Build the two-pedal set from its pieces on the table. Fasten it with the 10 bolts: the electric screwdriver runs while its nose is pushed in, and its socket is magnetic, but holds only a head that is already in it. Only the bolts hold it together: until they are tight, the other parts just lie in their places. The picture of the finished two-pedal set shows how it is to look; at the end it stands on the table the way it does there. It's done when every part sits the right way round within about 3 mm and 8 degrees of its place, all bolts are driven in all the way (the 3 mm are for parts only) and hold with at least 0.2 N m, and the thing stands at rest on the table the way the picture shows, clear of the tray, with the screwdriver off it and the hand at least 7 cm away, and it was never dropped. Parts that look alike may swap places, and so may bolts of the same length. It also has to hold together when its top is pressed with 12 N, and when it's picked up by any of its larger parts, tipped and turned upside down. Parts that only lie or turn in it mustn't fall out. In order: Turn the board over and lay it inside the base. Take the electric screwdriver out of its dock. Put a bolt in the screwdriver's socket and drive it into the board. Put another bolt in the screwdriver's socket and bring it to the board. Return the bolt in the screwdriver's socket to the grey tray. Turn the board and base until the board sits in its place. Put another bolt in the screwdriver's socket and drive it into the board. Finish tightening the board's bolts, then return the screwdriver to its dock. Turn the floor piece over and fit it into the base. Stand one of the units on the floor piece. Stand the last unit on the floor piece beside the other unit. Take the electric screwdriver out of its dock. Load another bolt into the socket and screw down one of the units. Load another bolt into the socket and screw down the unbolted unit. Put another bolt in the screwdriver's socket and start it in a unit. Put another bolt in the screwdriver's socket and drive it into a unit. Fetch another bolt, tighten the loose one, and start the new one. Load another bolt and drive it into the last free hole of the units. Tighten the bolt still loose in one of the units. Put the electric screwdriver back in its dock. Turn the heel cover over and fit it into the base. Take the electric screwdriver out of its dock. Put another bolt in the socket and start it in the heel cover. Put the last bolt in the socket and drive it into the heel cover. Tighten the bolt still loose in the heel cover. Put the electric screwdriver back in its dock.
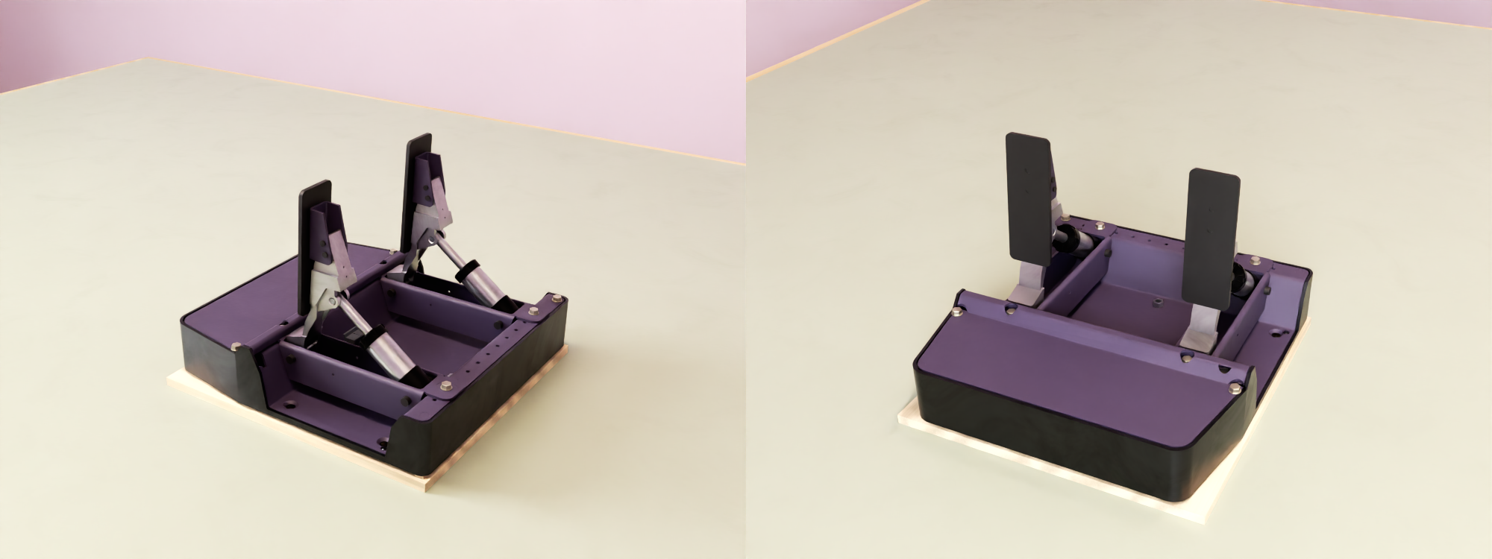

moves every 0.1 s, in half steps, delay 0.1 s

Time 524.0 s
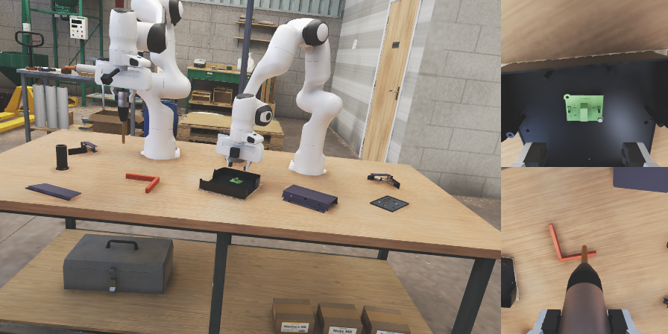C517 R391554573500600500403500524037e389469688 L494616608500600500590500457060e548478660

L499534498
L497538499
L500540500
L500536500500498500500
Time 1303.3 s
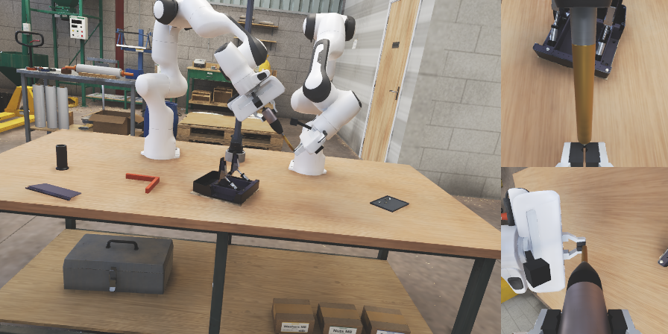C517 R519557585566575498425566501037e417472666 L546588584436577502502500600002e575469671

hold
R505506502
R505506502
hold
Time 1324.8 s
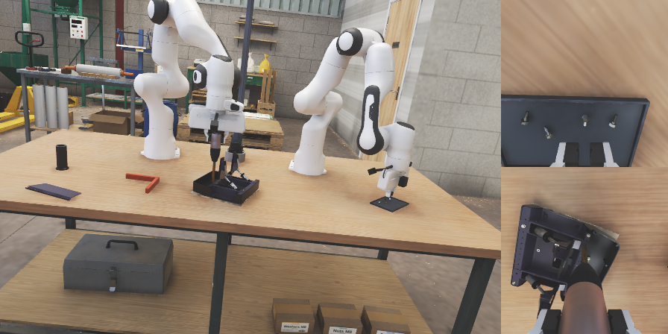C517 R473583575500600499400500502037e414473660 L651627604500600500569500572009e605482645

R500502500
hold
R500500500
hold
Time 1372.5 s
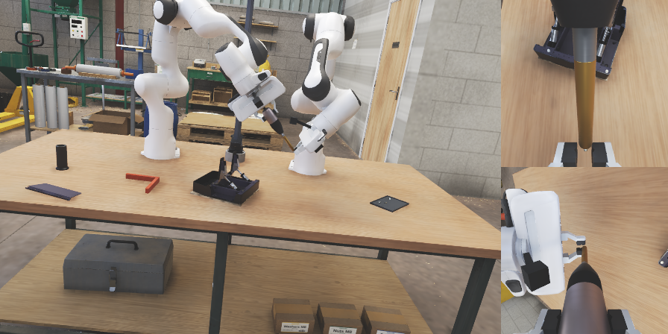C517 R520557585566575497425566501037e417472665 L546587584436577501502500600012e575469673

R498498501 L504504501
L509510501
R496494499 L515516499500502500500
R492490501 L523518498497504499503
R489490500501500502500 L540522499494506496500
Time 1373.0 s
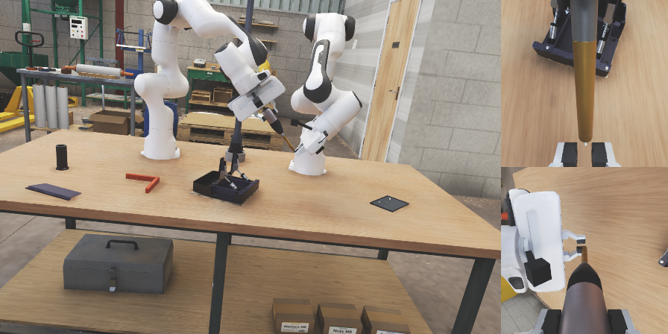C517 R519556585566575498425566501037e417472666 L548589585436577502503500600011e575469671

R488494502500500506500 L556526502490512491500
R487506505500500517500 L574530506487518486495
R487520511501500527500 L585530508481524483500
R489538517500500538500 L595532511481526481500
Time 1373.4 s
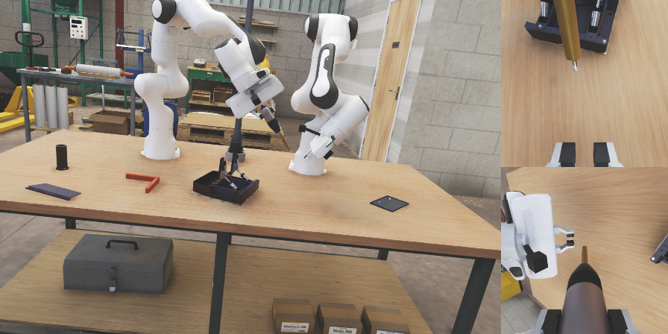C517 R517556585561579497421561501037e415472667 L559594585441581502512507599014e578470668

R487550517501500546500 L595534511483526481500
R489558518501498552500 L597534511485528480500
R488562515501500552500 L594532508486528479500
R489556512499500547500 L595530505486528479500
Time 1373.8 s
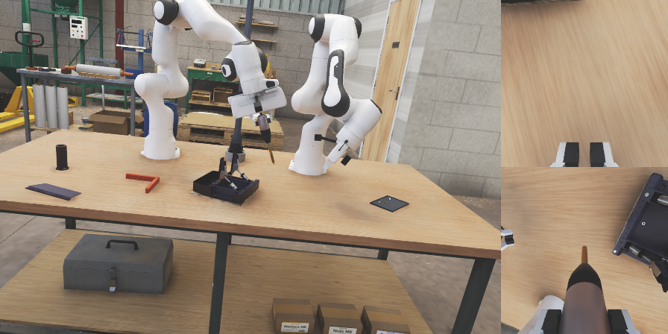C517 R514566589530595498405530502037e419473664 L579601587453588501533517593009e581470665

R490548508500500536500 L595530505486530479500
R493534505500500523500 L596532509488530479500
R497520503500500513500 L596532509488530479500
R499508503500498506500 L598532508488530479500
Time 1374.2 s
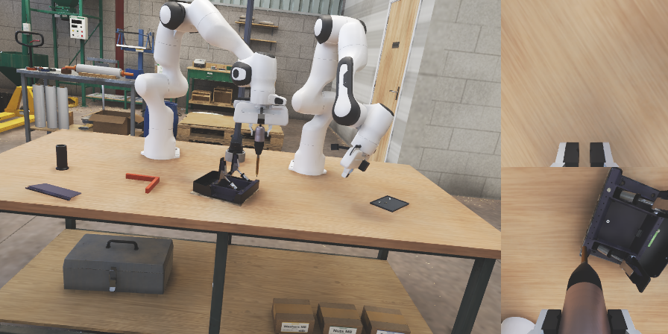C517 R512577591502600498400502502037e425477659 L600608589466594501556519581009e586472660

L598534508490530478500
R500498500500500500500 L597536506492532477500
L596536507493532479500
L596538507495532479500
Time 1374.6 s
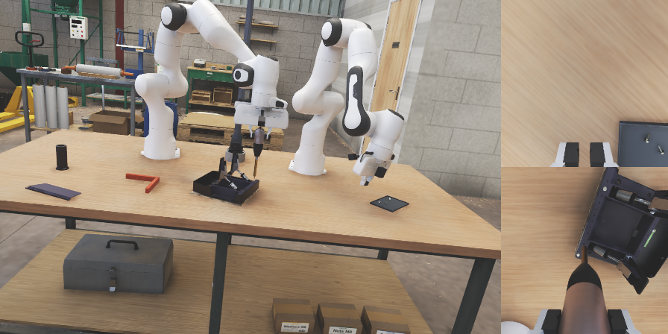C517 R512578591500600498400500502037e426477658 L621615591481598501576514564009e592475653

L593538506495530479500
L582538505496526482500
L572536505497522484500
L550528504498516488500
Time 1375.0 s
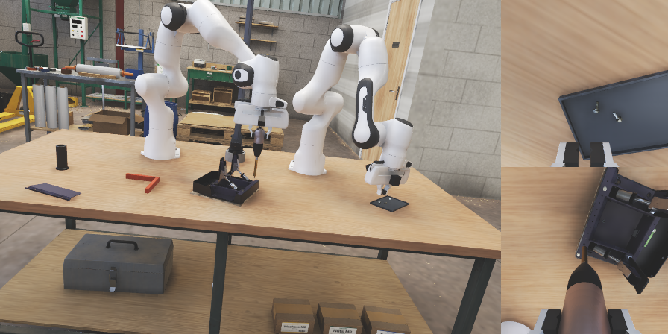C517 R512578591500600498400500502037e426477658 L640623592494600500589505545009e600481645

L531518504499508492500
L515508501
hold
hold
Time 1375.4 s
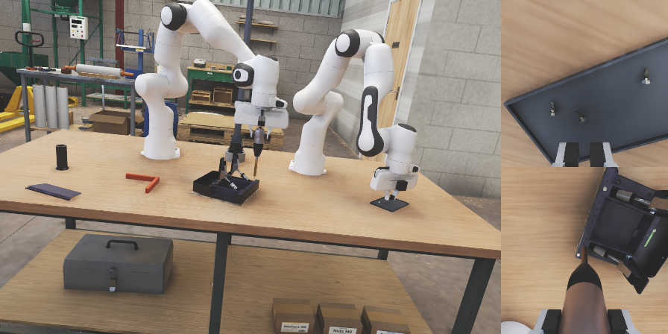C517 R512578591500600498400500502037e426477658 L648627593500600500593500537009e603484641

hold
hold
L499500498500502500500
hold
hold
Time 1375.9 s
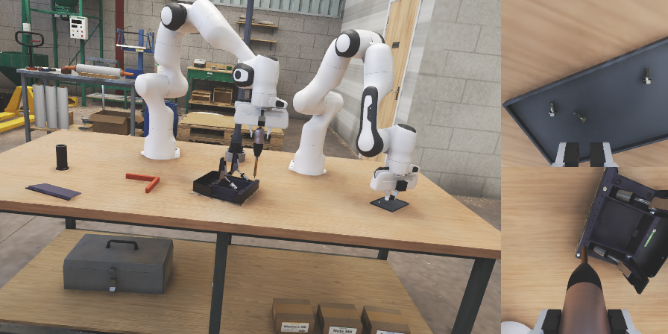C517 R512578591500600498400500502037e426477658 L647627593500600500593500537009e603484641

hold
hold
hold
hold
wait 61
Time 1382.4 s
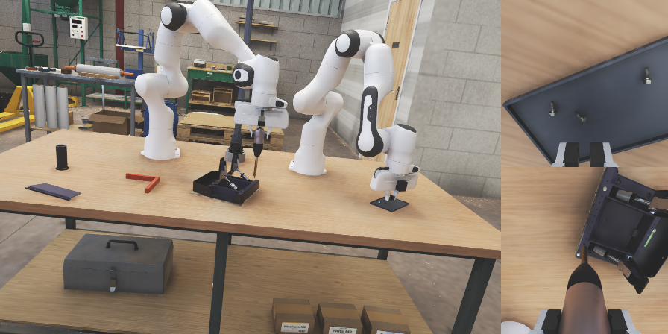C517 R512578591500600498400500502037e426477658 L647627593500600500593500537009e603484641

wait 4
L500500500500502500505
R500502500 L498500501500514500500
R500506500 L496498501500530500500
R500512500 L496498501500548500500
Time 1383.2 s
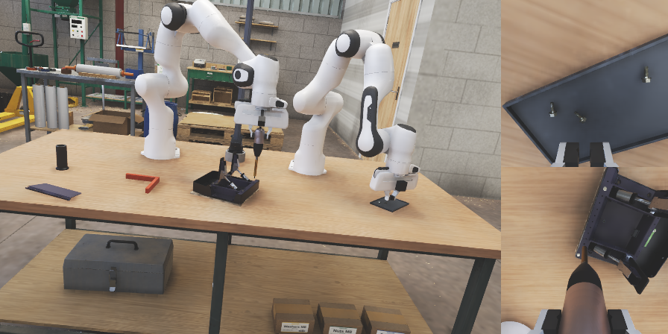C517 R512578591500600498400500502037e426477658 L647627593500600500595500533011e604484641

R502512499 L496498501500560500500
R503510501 L494500502500566500500
R501506502 L494500502498568501500
R500504500 L492502503500566500500
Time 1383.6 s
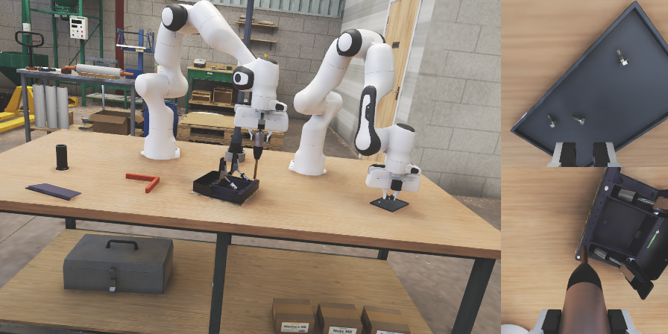C517 R512581591500600498400500502037e427478657 L646627593500600500600500491014e605484643

R500504500 L492500503500566500503
L492500503500566500500
R500500500 L495500504500564500500
R500500500 L492500503501564502494
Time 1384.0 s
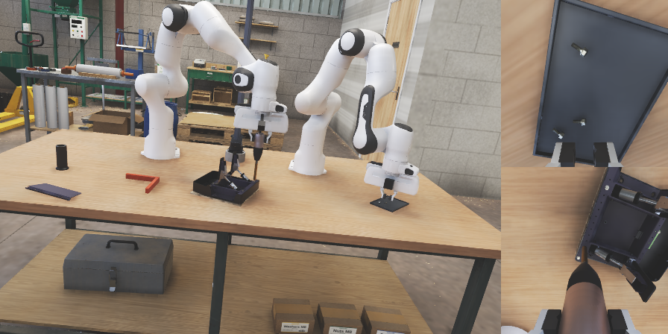C517 R512582591500600498400500502037e427478657 L645627594501600500582499443017e608483645

L494500502501566502500
L494500500498566501500
L492500501498566501505
L492500503500566500500
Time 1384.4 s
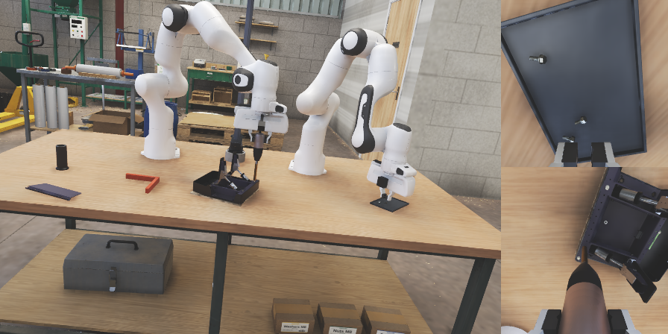C517 R512583591500600498400500502037e428478657 L643627594500600500545500411011e610483648

L494500502500564500500
L494500502501564502500
L494500502501566502500
L496500501500566500500
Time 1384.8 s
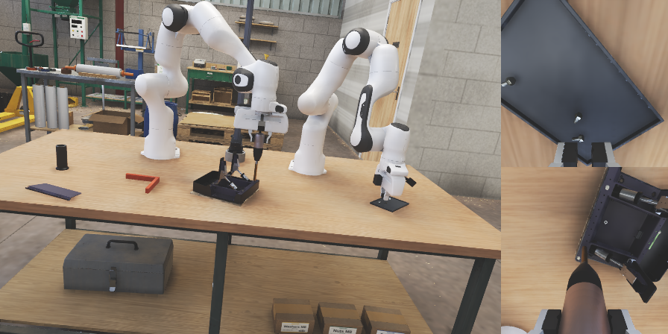C517 R512582591500600498400500502037e428478657 L642627595500600500496500400011e613483650

L494500502500564500500
L494500502500564500500
L494500502498566501500
L494500502499566503500
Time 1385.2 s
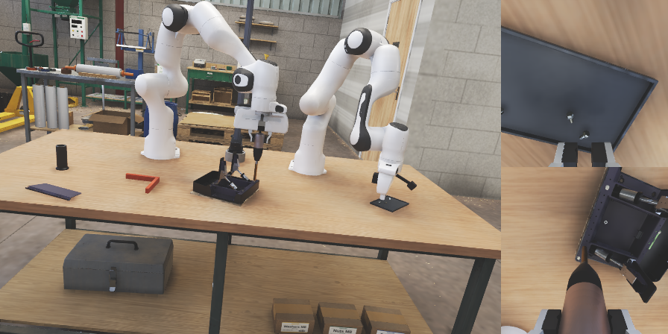C517 R512582591500600498400500502037e428478657 L641627595501600500449500414011e615483653

L494500502501562502500
L494500502500552500500
L496500501500540500500
L498500501500520500500
